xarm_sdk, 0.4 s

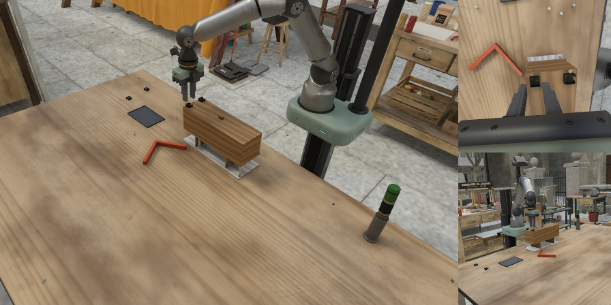R 561 -249 968, 0 0 -100, -100 -1 0, 25. Base. Camera 1250 598 1620, -57 -51 -65, -70 71 6
arm.set_servo_cartesian([560.7, -248.8, 968.0, -180.0, -0.2, -89.3])
arm.set_gripper_position(191)
base.move(0.0, 0.0, 0.0)

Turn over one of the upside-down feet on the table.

arm.set_servo_cartesian([560.6, -249.1, 968.9, -180.0, -0.2, -89.4])
base.move(0.0, -1.7, 0.0)
